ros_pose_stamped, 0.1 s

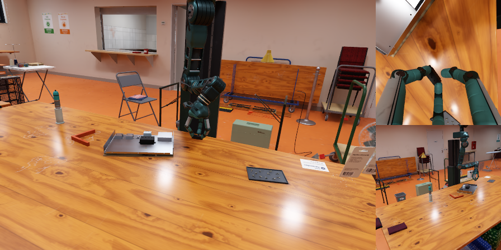R 248 47 88, -7 -1 -100, -45 89 2, 28, tips 0 -26 152, 13 8 148, -22 13 151. Base. Camera 1263 180 494, -93 -17 -34, -19 98 5
pose: {position: {x: 0.2481, y: 0.0472, z: 0.0876}, orientation: {x: 0.231, y: -0.972, z: -0.005, w: 0.032}}
gripper: {position: 0.0277}
thumb: {thumb_x: 0.0000, thumb_y: -0.0263, thumb_z: 0.1518}
index: {index_x: 0.0130, index_y: 0.0075, index_z: 0.1484}
middle: {middle_x: -0.0218, middle_y: 0.0126, middle_z: 0.1514}
base: {forward: 0.0000, left: 0.0000, turn_left: 0.000}

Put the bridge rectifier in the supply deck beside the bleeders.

pose: {position: {x: 0.2618, y: -0.0045, z: 0.0886}, orientation: {x: 0.085, y: -0.996, z: -0.009, w: 0.038}}
gripper: {position: 0.0131}
thumb: {thumb_x: 0.0000, thumb_y: -0.0194, thumb_z: 0.1494}
index: {index_x: 0.0129, index_y: 0.0076, index_z: 0.1484}
middle: {middle_x: -0.0117, middle_y: 0.0075, middle_z: 0.1472}
